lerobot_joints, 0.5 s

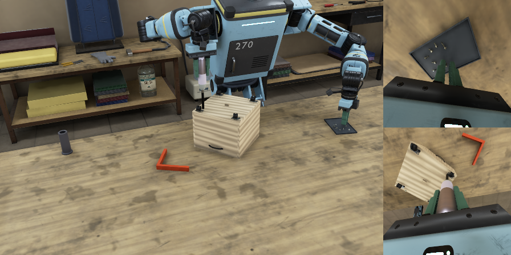R joints 127 65 -88 99 99 -104 34, 472 -391 1099, 0 0 -100, 3 -100 0, 32. L joints 84 41 -79 83 70 -80 -102, 534 270 789, 0 0 -100, -59 81 0, 10. Torso joints 447. Base. Camera 1840 -810 1622, -85 23 -47, 28 96 -5
{"right_j1.pos": 126.8, "right_j2.pos": 64.8, "right_j3.pos": -87.9, "right_j4.pos": 99.4, "right_j5.pos": 99.0, "right_j6.pos": -103.9, "right_j7.pos": 34.1, "right_grip.pos": 29, "left_j1.pos": 83.8, "left_j2.pos": 41.3, "left_j3.pos": -79.0, "left_j4.pos": 83.4, "left_j5.pos": 70.1, "left_j6.pos": -80.0, "left_j7.pos": -102.0, "left_grip.pos": 9, "t1.pos": 446.7, "forward.pos": 0.0, "left.pos": 0.0, "turn_left.pos": 0.0}

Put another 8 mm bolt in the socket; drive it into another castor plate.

{"right_j1.pos": 126.5, "right_j2.pos": 65.0, "right_j3.pos": -87.9, "right_j4.pos": 99.2, "right_j5.pos": 99.0, "right_j6.pos": -104.1, "right_j7.pos": 33.7, "right_grip.pos": 0, "left_j1.pos": 83.8, "left_j2.pos": 41.2, "left_j3.pos": -79.0, "left_j4.pos": 83.4, "left_j5.pos": 70.1, "left_j6.pos": -80.1, "left_j7.pos": -102.0, "left_grip.pos": 9, "t1.pos": 446.7, "forward.pos": -0.1, "left.pos": -0.1, "turn_left.pos": 0.0}
